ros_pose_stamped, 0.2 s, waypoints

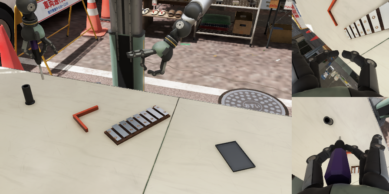R 569 -176 285, -11 -12 -99, -84 54 3, 20, tips 0 -21 144, 23 87 142, 0 17 144, -23 78 145. L 531 323 255, 49 -52 -70, -11 76 -64, 6, tips 0 13 129, 23 -103 129, 0 -11 130, -23 -100 132. Base. Camera 1512 609 808, -80 -23 -56, -28 96 1
right_pose: {position: {x: 0.5692, y: -0.1762, z: 0.2847}, orientation: {x: 0.477, y: -0.875, z: 0.024, w: 0.078}}
right_gripper: {position: 0.0203}
right_thumb: {thumb_x: 0.0000, thumb_y: -0.0211, thumb_z: 0.1440}
right_index: {index_x: 0.0230, index_y: 0.0867, index_z: 0.1415}
right_middle: {middle_x: 0.0000, middle_y: 0.0168, middle_z: 0.1444}
right_ring: {ring_x: -0.0230, ring_y: 0.0776, ring_z: 0.1452}
left_pose: {position: {x: 0.5312, y: 0.3228, z: 0.2554}, orientation: {x: -0.136, y: 0.913, z: -0.316, w: 0.220}}
left_gripper: {position: 0.0059}
left_thumb: {thumb_x: 0.0000, thumb_y: 0.0127, thumb_z: 0.1291}
left_index: {index_x: 0.0230, index_y: -0.1025, index_z: 0.1289}
left_middle: {middle_x: 0.0000, middle_y: -0.0109, middle_z: 0.1305}
left_ring: {ring_x: -0.0230, ring_y: -0.0997, ring_z: 0.1317}
base: {forward: 0.0000, left: 0.0000, turn_left: 0.000}

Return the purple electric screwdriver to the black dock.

right_pose: {position: {x: 0.5695, y: -0.2143, z: 0.2682}, orientation: {x: 0.477, y: -0.875, z: 0.025, w: 0.077}}
right_gripper: {position: 0.0050}
right_thumb: {thumb_x: 0.0000, thumb_y: 0.0015, thumb_z: 0.1346}
right_index: {index_x: 0.0230, index_y: 0.0887, index_z: 0.1399}
right_middle: {middle_x: 0.0000, middle_y: -0.0160, middle_z: 0.1256}
left_pose: {position: {x: 0.5309, y: 0.3234, z: 0.2552}, orientation: {x: -0.136, y: 0.913, z: -0.315, w: 0.220}}
left_gripper: {position: 0.0060}
left_thumb: {thumb_x: 0.0000, thumb_y: 0.0124, thumb_z: 0.1287}
left_index: {index_x: 0.0230, index_y: -0.1020, index_z: 0.1293}
left_middle: {middle_x: 0.0000, middle_y: -0.0114, middle_z: 0.1304}
left_ring: {ring_x: -0.0230, ring_y: -0.1033, ring_z: 0.1283}
base: {forward: 0.0000, left: 0.0002, turn_left: 0.000}
